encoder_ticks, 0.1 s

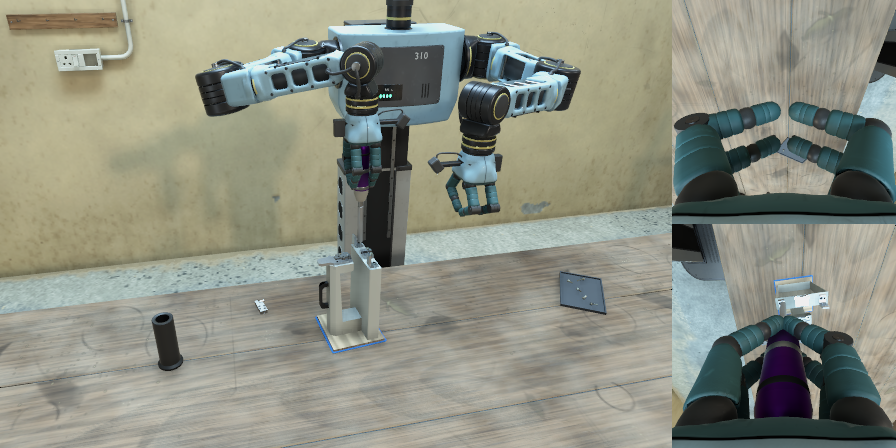R joints 84 52 -72 113 91 -103 61, 437 -193 326, 2 1 -100, 100 -1 2, 0, tips 20 -7 129, 19 5 131, -19 10 129, -19 -11 130. L joints 86 9 -83 70 -95 94 -120, 521 0 267, 0 0 -100, -100 1 0, 6, tips 19 11 109, 19 -11 109, -19 -11 109, -19 11 109. Torso joints 755. Base. Camera 1327 -441 709, -87 19 -46, 22 98 0
3008,2643,1230,3337,3083,877,2739,0,20,-7,129,19,5,131,-19,10,129,-19,-11,130,3029,2152,1099,2846,962,3119,684,6,19,11,109,19,-11,109,-19,-11,109,-19,11,109,755,0,0,2048

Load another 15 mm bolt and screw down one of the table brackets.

3004,2643,1229,3338,3080,880,2738,0,19,1,126,19,-10,123,-19,-2,124,-19,3,124,3029,2151,1099,2845,962,3119,683,6,19,11,109,19,-11,109,-19,-11,109,-19,10,109,755,0,0,2048
